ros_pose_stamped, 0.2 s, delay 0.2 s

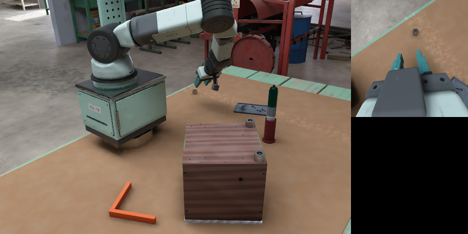R 42 415 107, -64 29 -71, 42 91 0, 38. Camera 890 -694 634, -61 66 -45, 75 66 -4
pose: {position: {x: 0.0419, y: 0.4148, z: 0.1070}, orientation: {x: -0.198, y: -0.903, z: -0.080, w: 0.373}}
gripper: {position: 0.0378}

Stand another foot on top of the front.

pose: {position: {x: -0.0266, y: 0.4707, z: 0.0782}, orientation: {x: -0.146, y: -0.913, z: -0.061, w: 0.377}}
